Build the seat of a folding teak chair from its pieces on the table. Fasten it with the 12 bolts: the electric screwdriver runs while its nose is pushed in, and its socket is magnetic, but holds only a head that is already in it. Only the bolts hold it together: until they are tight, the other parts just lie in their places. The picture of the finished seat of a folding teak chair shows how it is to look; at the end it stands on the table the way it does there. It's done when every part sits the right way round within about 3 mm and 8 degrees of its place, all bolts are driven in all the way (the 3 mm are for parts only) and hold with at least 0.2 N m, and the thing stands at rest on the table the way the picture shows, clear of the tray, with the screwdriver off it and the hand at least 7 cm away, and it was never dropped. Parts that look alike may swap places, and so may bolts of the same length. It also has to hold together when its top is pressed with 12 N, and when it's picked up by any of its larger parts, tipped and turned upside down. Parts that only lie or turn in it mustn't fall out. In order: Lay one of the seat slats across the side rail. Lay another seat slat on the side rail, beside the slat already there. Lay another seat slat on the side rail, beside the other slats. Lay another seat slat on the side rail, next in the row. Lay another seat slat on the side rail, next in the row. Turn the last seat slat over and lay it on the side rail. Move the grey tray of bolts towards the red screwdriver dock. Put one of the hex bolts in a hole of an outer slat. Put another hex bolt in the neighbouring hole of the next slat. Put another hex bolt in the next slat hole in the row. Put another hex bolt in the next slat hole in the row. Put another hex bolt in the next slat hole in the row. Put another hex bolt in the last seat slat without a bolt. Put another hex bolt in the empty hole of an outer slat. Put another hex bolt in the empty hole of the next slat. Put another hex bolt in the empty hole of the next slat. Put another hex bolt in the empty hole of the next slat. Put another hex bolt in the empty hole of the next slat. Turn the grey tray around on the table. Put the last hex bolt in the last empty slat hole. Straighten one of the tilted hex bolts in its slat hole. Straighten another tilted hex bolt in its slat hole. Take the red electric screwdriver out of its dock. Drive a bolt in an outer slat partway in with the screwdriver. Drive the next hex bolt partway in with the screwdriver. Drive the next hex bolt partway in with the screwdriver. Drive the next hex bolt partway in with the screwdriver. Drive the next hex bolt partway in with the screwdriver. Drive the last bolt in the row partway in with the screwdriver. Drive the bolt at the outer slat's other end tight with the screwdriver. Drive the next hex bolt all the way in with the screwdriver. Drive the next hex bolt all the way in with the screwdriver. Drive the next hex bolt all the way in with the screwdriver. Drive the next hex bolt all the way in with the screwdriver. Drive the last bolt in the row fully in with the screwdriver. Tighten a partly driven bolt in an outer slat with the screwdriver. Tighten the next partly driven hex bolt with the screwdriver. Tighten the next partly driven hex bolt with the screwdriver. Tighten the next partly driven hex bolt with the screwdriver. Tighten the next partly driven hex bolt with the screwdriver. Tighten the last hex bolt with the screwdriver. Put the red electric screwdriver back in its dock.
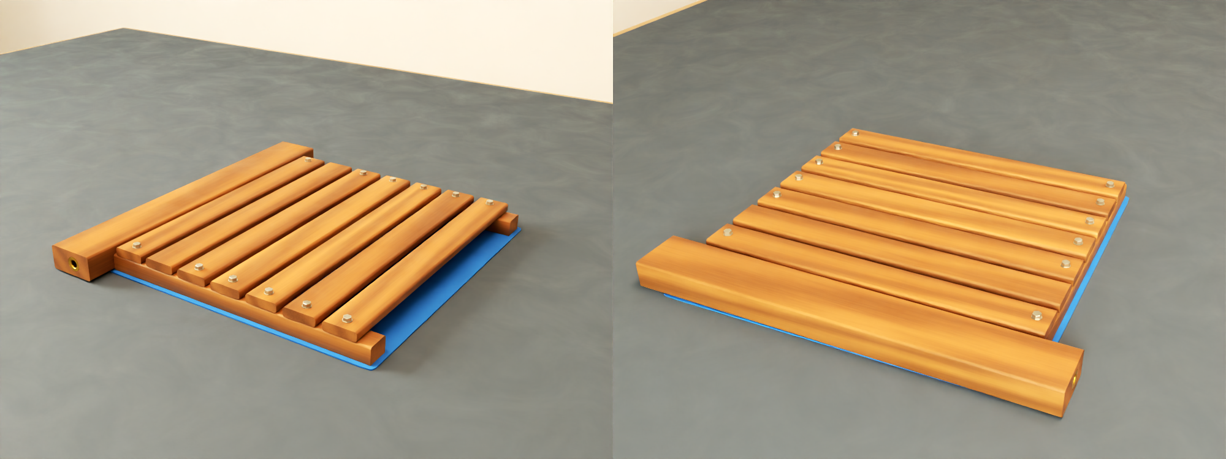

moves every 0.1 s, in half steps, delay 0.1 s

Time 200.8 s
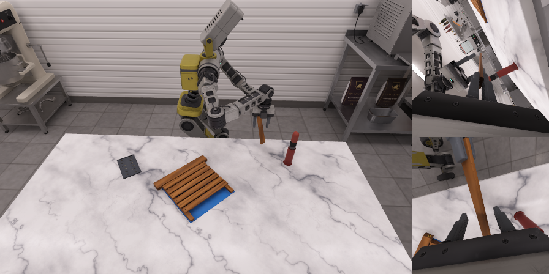C540 R574709517500600500600500492058e512666482 L577709542491499400576565493007e559719665

L501500498491500397500e492508494
L501500498492500395500
L500502500492498395500
L500500500491500397500
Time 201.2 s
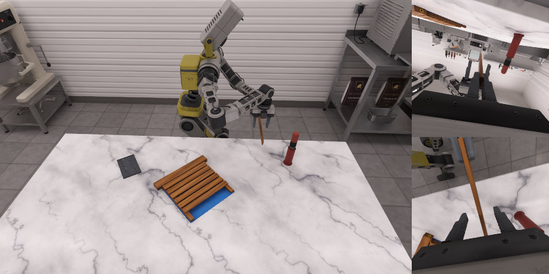C540 R574709517500600500600500492058e512667482 L577710542491500400599491491007e556721664

L500500500491500397500
L500500500492500395500
L500500500491500397500e496502498
L500500500491500403500
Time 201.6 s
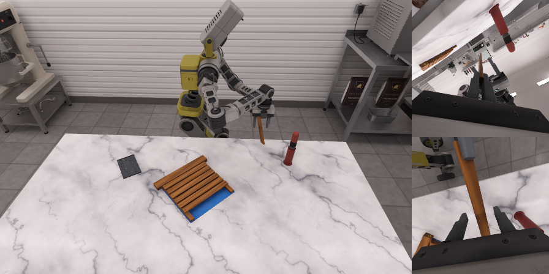C540 R574709517500600500600500492058e512667482 L577710542491500400562422495007e553723662

L500500500494500420500
L500500500496500442500
L500500500497500466500
L500500500497500486500
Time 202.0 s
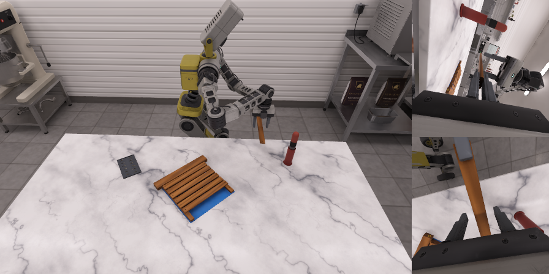C540 R574709517500600500600500492058e512666482 L577710542491500400507400499007e553723662

hold
hold
hold
R500500500500500500496
R500502500
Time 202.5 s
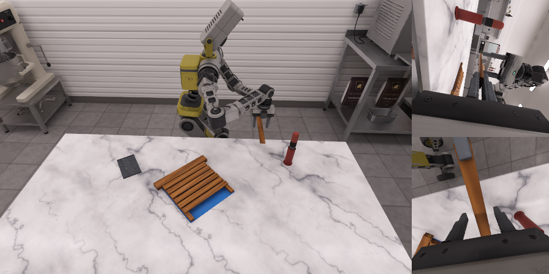C540 R574709517500600500600500492058e512666482 L577710542491500400500400500007e552723662

R500504500500500500496
R500504500
R500502500500500500496
R500500500
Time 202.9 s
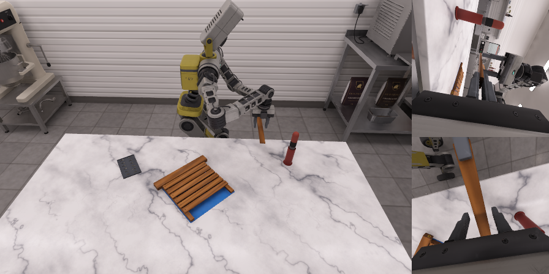C540 R574710517500600500600500492050e512667482 L577710542491500400500400500007e552723662

R500500500500500500496
hold
R500500500500500500496
hold
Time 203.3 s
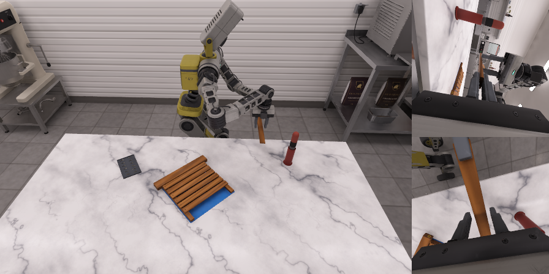C540 R574710517500600500600500492042e512667482 L577710542491500400500400500007e552723662

R500500500500500500496
hold
R500500500500500500496
hold
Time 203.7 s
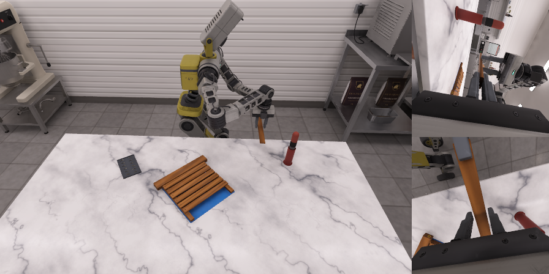C540 R574710517500600500600500492034e512667482 L577710542491500400500400500007e552723662

R500500500500500500496
hold
R500500500500500500496
hold
R500500500500500500496
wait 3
R500500500500500500505
hold
L500500500500500500528
hold
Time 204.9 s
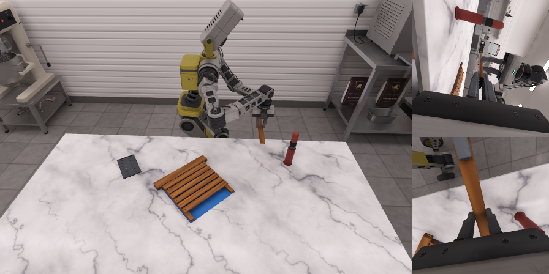C540 R574710517500600500600500492026e512667482 L577710542491500400500400500007e552723662

hold
hold
hold
hold
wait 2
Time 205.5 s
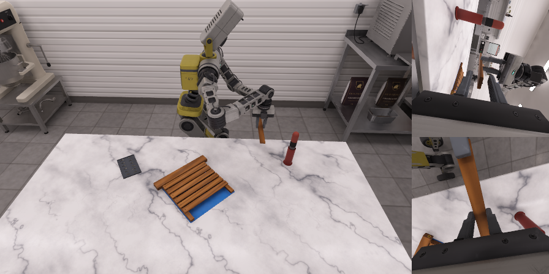C540 R574710517500600500600500492026e512667482 L577710542491500400500400500035e552723662

L500500506
L502500522
R497500497500502500500 L505500545500500500505
R487502484500504500500 L507498572
R474506468499508502500 L507496587
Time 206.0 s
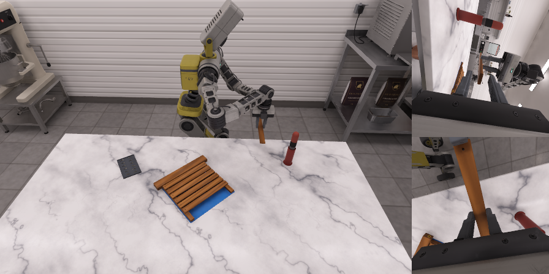C540 R574710516500600500600500491026e512666482 L577710547491500400500400500040e552724666

R459512446501512503500 L505498593e484498580
R450516432501516503500 L502502594
R445516423500518504500 L497504596
R443514422500520504500 L494502597
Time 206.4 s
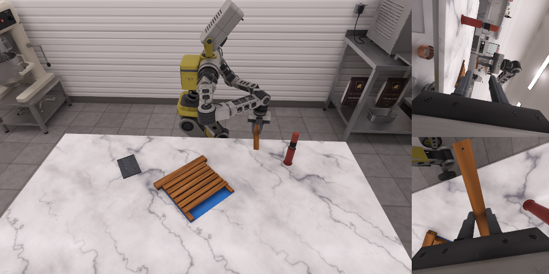C540 R566713505499600501598502482026e499659481 L579710568491500400500400500040e548724684

R443514422502520505500 L494500597
R443516422500518504500e444468516 L493498599e458480576
R441518423500518504500 L495498602
R441518423500518504500 L495498602
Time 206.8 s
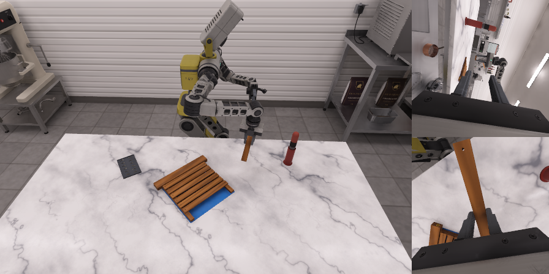C540 R553716488495600502595505468026e485650484 L577710589491500400500400500040e538721701

R442516422500520504500 L495498600e437490543
R442514420501520503500 L494500597e428502522
R444514421501518503500 L495500595e429508509
R444516421500518504500 L495500595e435512499
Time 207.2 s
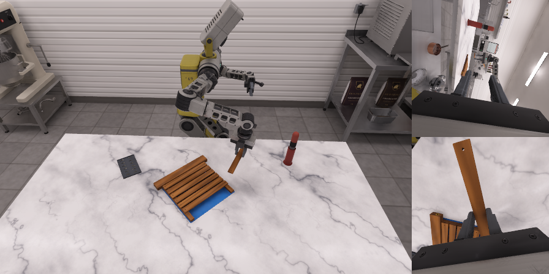C540 R540720471493600504589508455026e477645487 L576710612491500400500400500040e525719711

R444518421502518505500 L493500595e442514489
R443516422503518503500 L493498586e453514483
R443516424501520503500 L495500565e469514481
R443516424500520504500 L497502540e484512482
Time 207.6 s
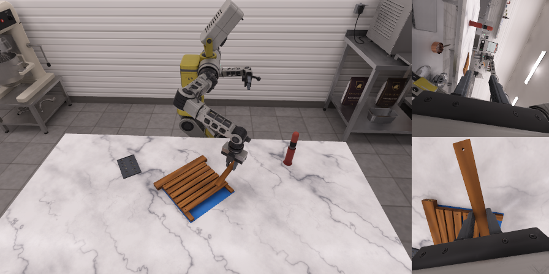C540 R528723453491599508581512443026e476645487 L575709632491500400500400500040e512721710

R445518423502518505500 L499500519
R445518423503518503500
R445514425501518503500
R447512430501518503500
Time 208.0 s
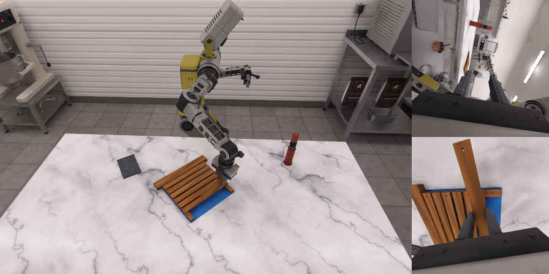C540 R515727436490599511572515432026e480649485 L574709638491500400500400500040e510722708

R453516437501516503500
R460518445500514504500
R472522462500508504500
R486526481499504502500
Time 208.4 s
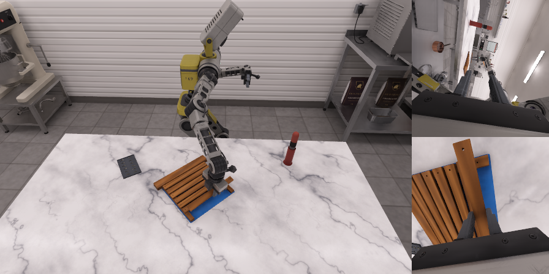C540 R505731422489598514562518424026e491657482 L574709637491500400500400500040e510722708

R497518492
R499506497
hold
hold
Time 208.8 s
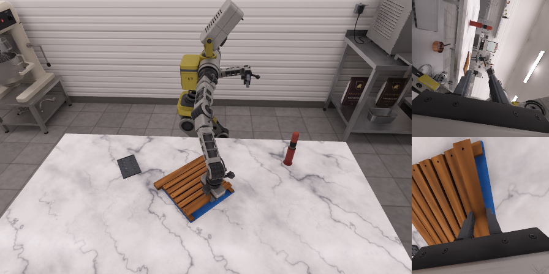C540 R503735420489598514561518423026e496661481 L575709637491500400500400500040e510722708

hold
hold
R503508499
R507518499
R509520499
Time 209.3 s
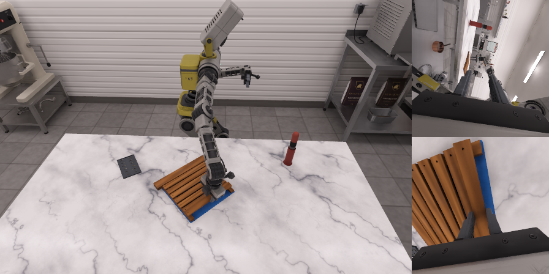C540 R503736420489598514561518423026e497662481 L574709638491500400500400500040e510722708

R506516500
R502510501
R500508500
R500506500
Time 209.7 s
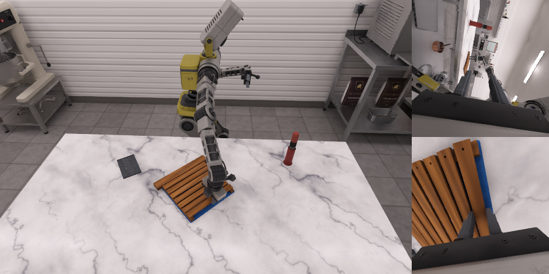C540 R504739420489598514561518423026e499664481 L575709637491500400500400500040e510722708

R500502500500498500514
R500500500500500500506
R500500500500500500496
R500500500500500500500
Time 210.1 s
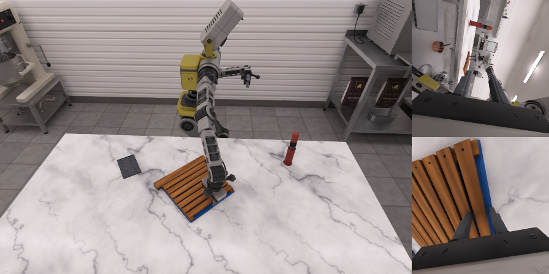C540 R504740420489598514561518423040e500665481 L575709637491500400500400500040e510722708

R500500500500500500496
hold
hold
R500500500500500500496
hold
